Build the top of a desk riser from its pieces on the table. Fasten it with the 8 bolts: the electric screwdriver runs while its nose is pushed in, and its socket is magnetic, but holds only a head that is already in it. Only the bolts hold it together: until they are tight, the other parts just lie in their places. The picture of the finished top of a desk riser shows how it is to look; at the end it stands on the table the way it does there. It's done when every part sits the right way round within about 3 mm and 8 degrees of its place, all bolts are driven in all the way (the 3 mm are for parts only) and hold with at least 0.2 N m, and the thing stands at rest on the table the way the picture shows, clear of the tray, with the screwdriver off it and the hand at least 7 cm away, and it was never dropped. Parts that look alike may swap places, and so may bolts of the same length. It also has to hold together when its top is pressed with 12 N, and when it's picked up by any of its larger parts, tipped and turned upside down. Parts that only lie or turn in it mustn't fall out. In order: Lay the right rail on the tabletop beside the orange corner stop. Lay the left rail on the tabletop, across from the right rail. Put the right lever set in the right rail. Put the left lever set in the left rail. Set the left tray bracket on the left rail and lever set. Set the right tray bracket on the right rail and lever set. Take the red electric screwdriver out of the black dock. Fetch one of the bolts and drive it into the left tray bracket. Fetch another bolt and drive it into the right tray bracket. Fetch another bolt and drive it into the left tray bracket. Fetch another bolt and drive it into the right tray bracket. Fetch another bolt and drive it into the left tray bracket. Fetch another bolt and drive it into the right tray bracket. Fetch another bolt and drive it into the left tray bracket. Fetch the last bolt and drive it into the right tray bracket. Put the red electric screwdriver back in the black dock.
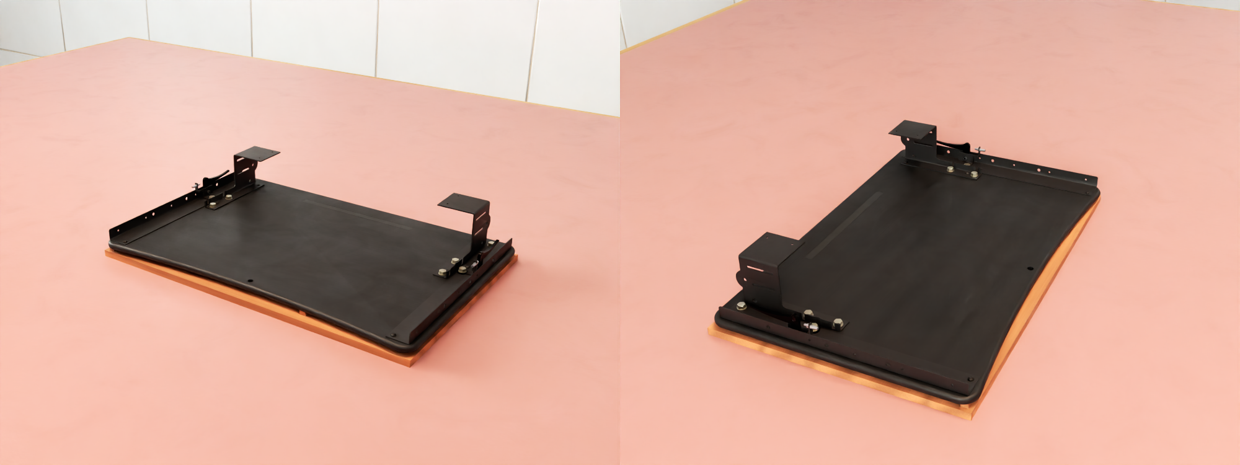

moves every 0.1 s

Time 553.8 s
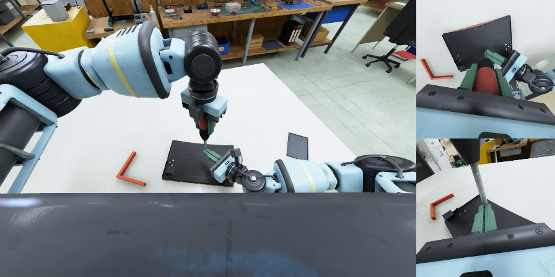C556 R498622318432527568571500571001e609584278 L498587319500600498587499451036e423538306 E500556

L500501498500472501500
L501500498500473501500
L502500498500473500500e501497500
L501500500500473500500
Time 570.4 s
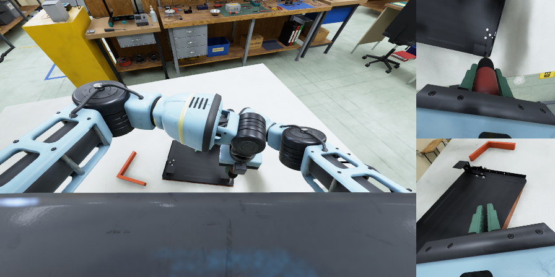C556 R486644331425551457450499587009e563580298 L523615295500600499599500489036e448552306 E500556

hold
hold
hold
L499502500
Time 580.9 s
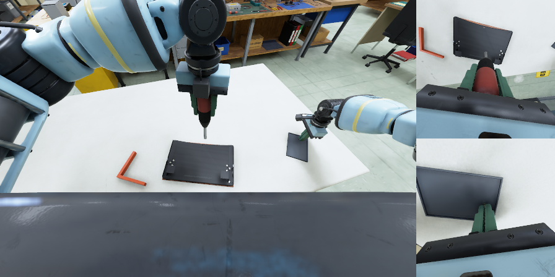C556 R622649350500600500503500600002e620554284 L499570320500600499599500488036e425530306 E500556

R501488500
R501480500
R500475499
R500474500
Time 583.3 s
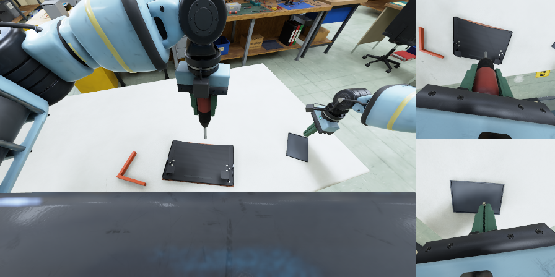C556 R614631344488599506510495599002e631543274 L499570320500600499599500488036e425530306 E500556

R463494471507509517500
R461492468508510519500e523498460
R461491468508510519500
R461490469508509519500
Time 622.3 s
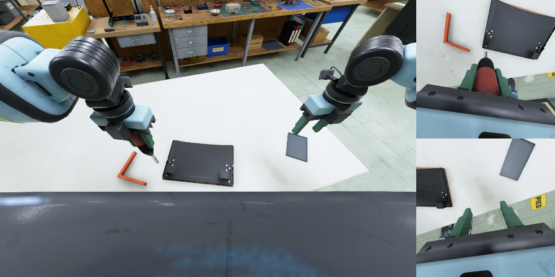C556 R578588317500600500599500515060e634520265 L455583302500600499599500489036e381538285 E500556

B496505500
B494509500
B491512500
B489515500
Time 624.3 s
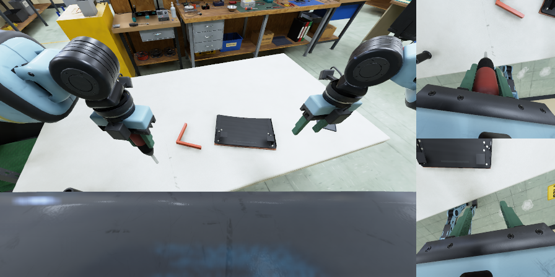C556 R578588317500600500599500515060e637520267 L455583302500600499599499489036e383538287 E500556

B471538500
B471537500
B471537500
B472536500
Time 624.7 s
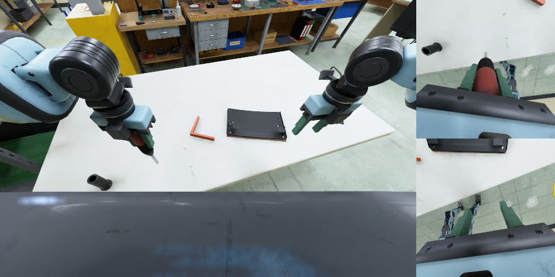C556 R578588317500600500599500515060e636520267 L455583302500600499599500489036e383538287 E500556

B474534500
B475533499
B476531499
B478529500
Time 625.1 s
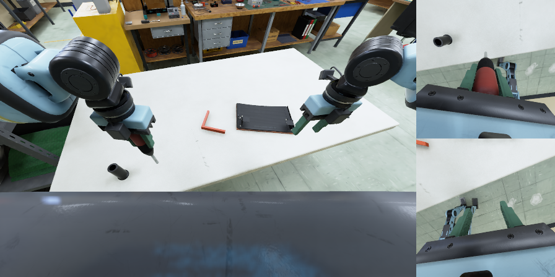C556 R578588317500600500599500515060e636520266 L455583302500600499599499489036e383538286 E500556

B480527500
B481525500
B483522500
B485519500
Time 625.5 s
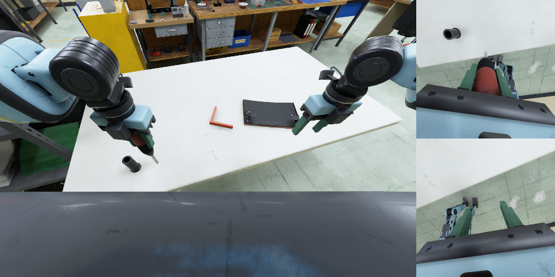C556 R578588317500600500599500515060e636520266 L456583302501600499599499489036e382538286 E500556

B487517500
B489514500
B491511500
B494508500
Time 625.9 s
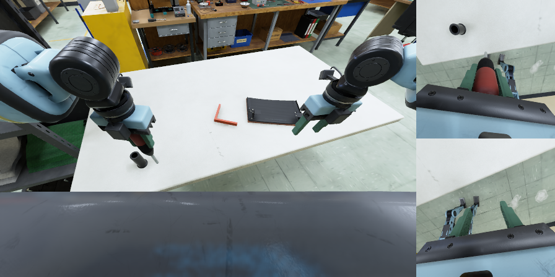C556 R578588317500600500599500515060e635520265 L456583302501600499599499489036e382538285 E500556

B496505500
hold
hold
hold
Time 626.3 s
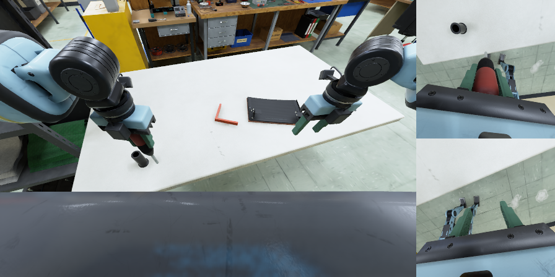C556 R578588317500600500599500515060e634520265 L455583302500600499599499489036e381538285 E500556

hold
hold
hold
hold
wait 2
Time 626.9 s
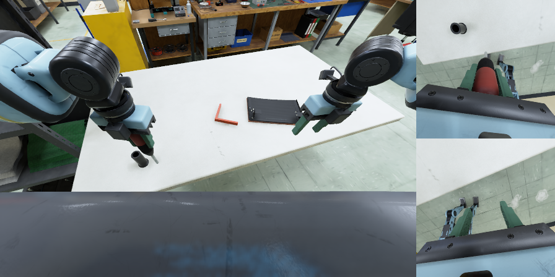C556 R578588317500600500599500515060e634520265 L455583302500600499599500489036e381538285 E500556

hold
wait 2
L497499502500498500500
L493500504500496500500
L486502507500492500500
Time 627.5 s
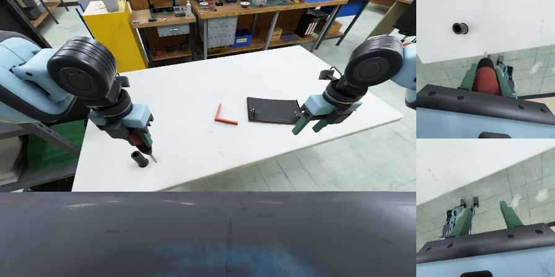C556 R578588317500600500599500515060e634520265 L453583303500600499600499493036e380538284 E500556

L479504511500488500500
L471505516500484500500
L465506520501480500500
L463506522501479501500
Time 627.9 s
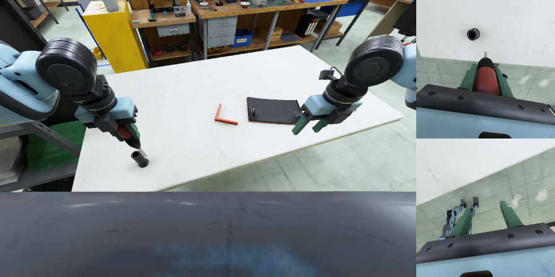C556 R578588317500600500599500515060e634520265 L440586311501600500598499520036e373540276 E500556

L462506522500479501500
L466506520500481500500
L471505517501483500500
L479502513501488500500
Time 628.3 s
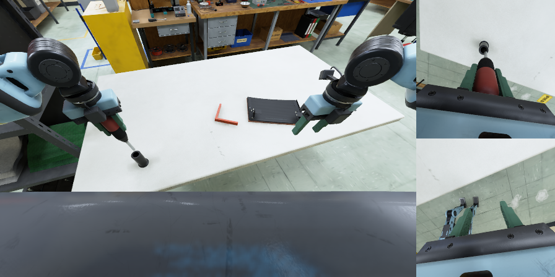C556 R578588317500600500599500515060e634520265 L426589320500600500589500546036e368542269 E500556

L487500508500493500500
L494500504500496501500
hold
hold
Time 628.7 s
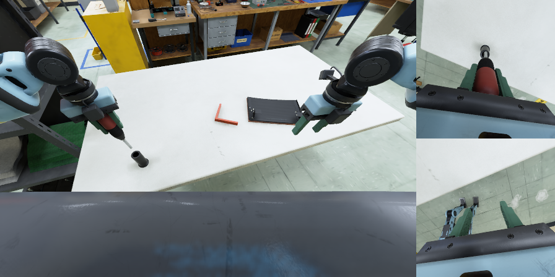C556 R578588317500600500599500515060e634520265 L423590321500600500586500550036e367542268 E500556

hold
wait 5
L501499499
L502501498500500499500
L503505496e499499498
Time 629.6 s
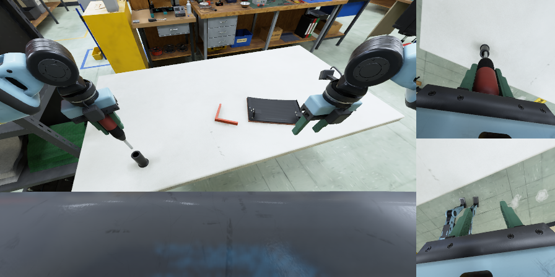C556 R578588317500600500599500515060e634520265 L424590321501600500586499550036e367542268 E500556

L503511494
L502516494499500500500
L502522494
L502526496
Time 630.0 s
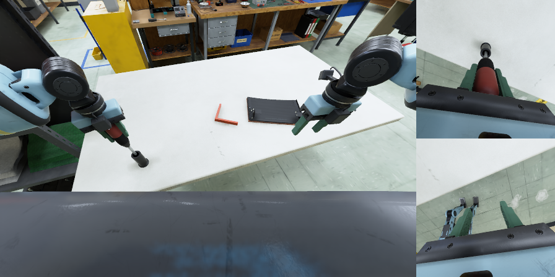C556 R578588317500600500599500515060e634520265 L425598318501600499586500550036e367544267 E500556

L501529497
L501528498
L500524499
L500520500
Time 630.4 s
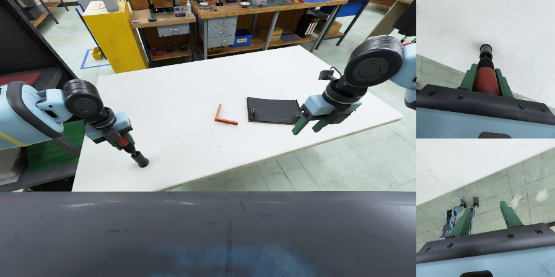C556 R578588317500600500599500515060e634520265 L425611318501600499586500550036e367549267 E500556

L500515500e500502501
L500511500
L500508501
L500506500
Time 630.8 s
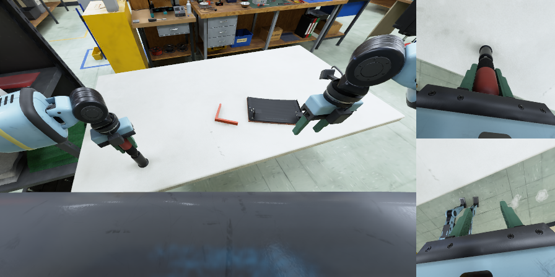C556 R578587317500600500599500515060e634520265 L425616318501600499586500550036e367550267 E500556

L500503500
L500501500
hold
L500499500
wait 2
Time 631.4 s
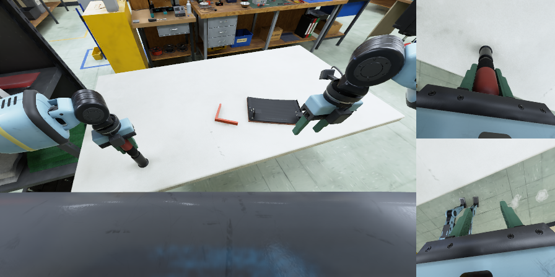C556 R578587317500600500599500515060e634520265 L425617318501600499586500550036e368551267 E500556

hold
L500500500500500500514
L500500500500500500506
hold
hold
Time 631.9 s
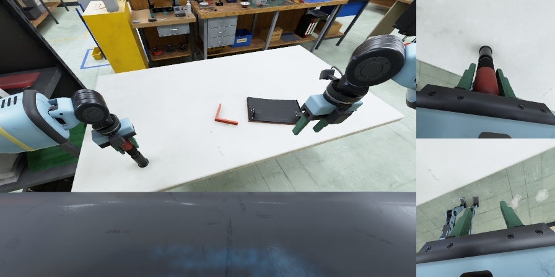C556 R578587317500600500599500515060e634520265 L425617318501600499586500550042e368551267 E500556

L500500500500500500512
hold
hold
hold
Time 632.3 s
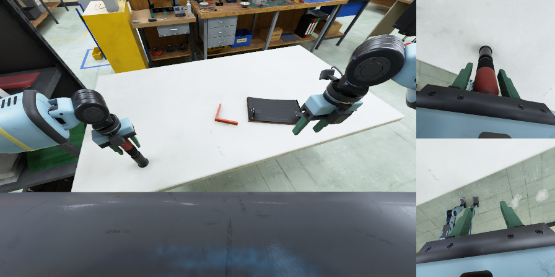C556 R578587317500600500599500515060e634520265 L425617318501600499586500550054e368551267 E500556

L500498500
L500494500
L500487500500500500503
L501479500
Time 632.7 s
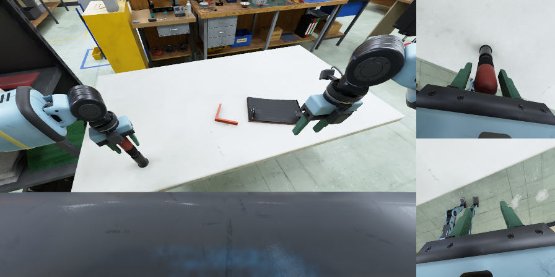C556 R578587317500600500599500515060e634520265 L425613318501600499586500550057e367550267 E500556

L501471500500500500504
L501464500
L502462500
L501466500e500486501
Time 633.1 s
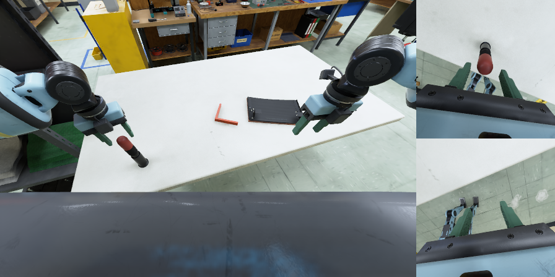C556 R578587317500600500599500515060e634520265 L426598318501600499586499550061e367545267 E500556

L500474500500500500503
L499483500
L499492500
L500496501
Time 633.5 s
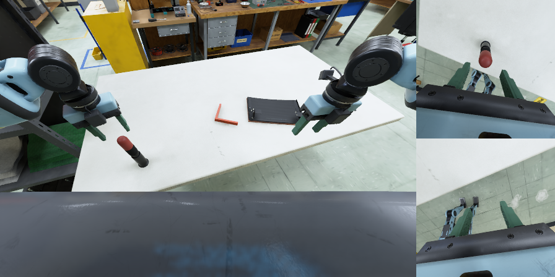C556 R578588317500600500599500515060e634520265 L425591318501600500586499550064e367542267 E500556

hold
L500500500
hold
hold
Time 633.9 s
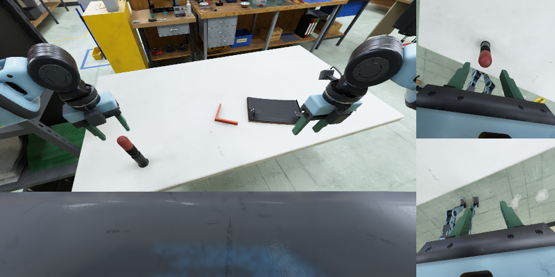C556 R578588317500600500599500515060e634520265 L426591318501600500586499550064e367542268 E500556

hold
hold
hold
hold
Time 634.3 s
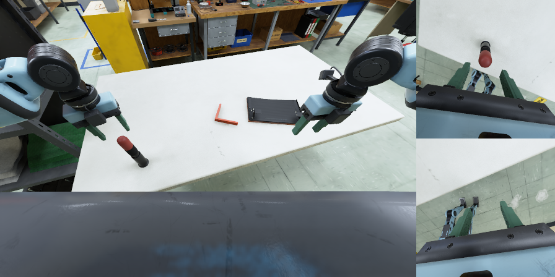C556 R578588317500600500599500515060e634520265 L426591318501600500586499550064e367542268 E500556

done
